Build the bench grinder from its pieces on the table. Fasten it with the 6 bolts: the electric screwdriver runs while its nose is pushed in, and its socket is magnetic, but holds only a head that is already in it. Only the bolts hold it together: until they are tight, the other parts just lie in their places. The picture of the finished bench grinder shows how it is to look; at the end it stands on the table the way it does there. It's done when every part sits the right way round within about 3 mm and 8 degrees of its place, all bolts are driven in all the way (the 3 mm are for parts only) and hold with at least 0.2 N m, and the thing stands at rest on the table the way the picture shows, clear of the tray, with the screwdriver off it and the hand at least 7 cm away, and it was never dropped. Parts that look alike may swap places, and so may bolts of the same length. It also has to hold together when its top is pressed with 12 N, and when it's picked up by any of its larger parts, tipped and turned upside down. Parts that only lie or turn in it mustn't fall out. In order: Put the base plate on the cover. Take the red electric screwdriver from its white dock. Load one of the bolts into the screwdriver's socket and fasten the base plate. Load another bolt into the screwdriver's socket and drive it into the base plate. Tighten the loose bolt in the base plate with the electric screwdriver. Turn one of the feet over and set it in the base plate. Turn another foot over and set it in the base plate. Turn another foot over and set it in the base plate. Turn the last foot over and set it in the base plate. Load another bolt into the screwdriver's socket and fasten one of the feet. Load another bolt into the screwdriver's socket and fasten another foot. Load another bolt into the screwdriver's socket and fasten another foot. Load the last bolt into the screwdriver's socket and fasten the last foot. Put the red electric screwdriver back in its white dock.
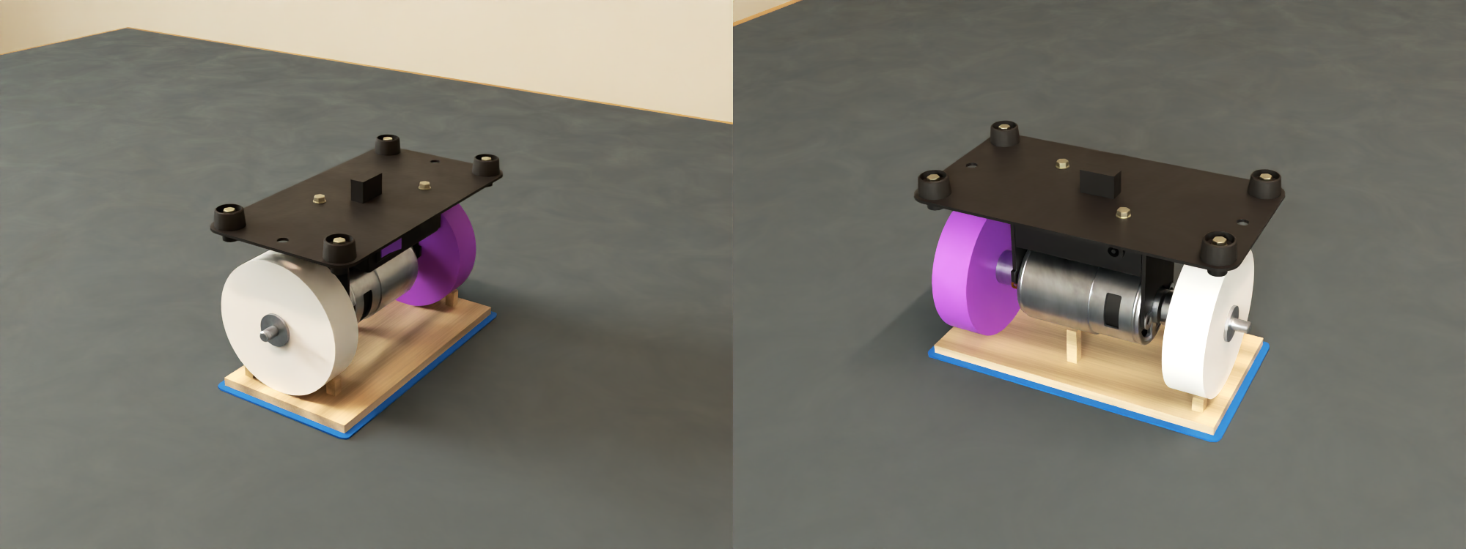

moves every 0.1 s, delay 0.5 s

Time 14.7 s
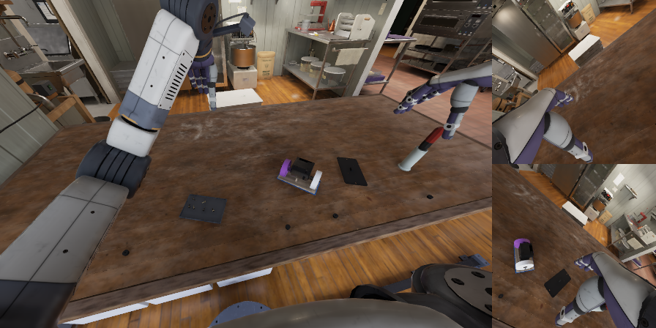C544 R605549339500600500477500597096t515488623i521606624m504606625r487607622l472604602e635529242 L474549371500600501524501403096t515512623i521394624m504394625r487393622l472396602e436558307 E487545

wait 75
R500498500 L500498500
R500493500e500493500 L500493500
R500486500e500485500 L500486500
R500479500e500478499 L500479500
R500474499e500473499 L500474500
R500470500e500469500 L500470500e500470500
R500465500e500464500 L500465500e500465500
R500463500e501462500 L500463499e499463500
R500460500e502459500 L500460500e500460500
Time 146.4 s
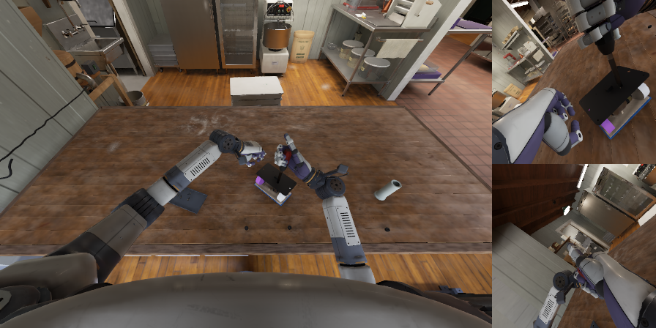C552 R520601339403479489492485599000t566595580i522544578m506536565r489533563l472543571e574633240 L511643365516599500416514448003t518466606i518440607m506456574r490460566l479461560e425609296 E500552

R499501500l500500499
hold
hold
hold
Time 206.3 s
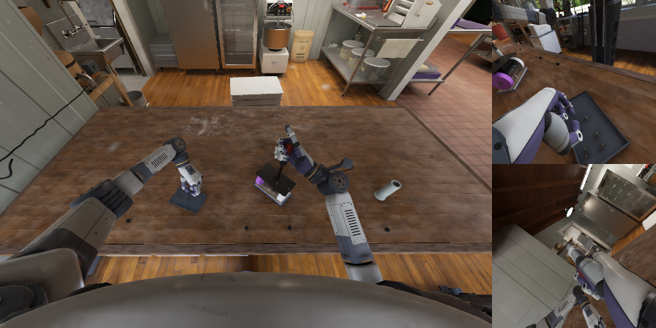C552 R519592338403479489493483598000t568594580i521542576m505534563r489531560l472542571e579632242 L436667339481593468413499549003t518466606i518440607m506456574r490460566l479461560e407598297 E500552

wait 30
L499501498
L498502497500499500500
L497503496500498500500
L497504497500498500500
L498504496500498500500
L498504496500498500500
L498504496500498500500
L498505496500498500500
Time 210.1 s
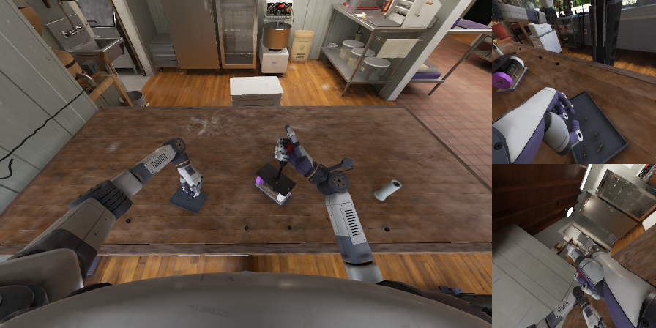C552 R519592338403479489493483598000t568594580i521542576m505534563r489531560l472542571e579632242 L435668339481593468413499549003t518466606i518440607m506456574r490460566l479461560e407599296 E500552

L498505496500498500500
L497504496
L498504497500499500500
L499505497500499500500
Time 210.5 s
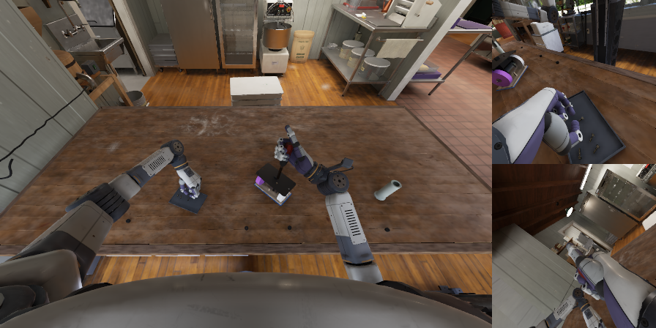C552 R519592338403479489493483598000t568594580i521542576m505534563r489531560l472542571e579632242 L434669337482593467411499546003t518466606i518440607m506456574r490460566l479461560e405600294 E500552

L500506498
L499505499
L500504500
L500503500
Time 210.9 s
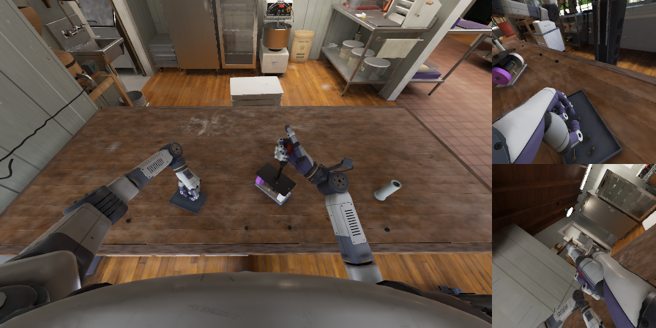C552 R519592338403479489493483598000t568594580i521542576m505534563r489531560l472542571e579632242 L434671336482593467410499544003t518466606i518440607m506456574r490460566l479461560e404601293 E500552

L501503500
L500503500
L500503500
L500500500
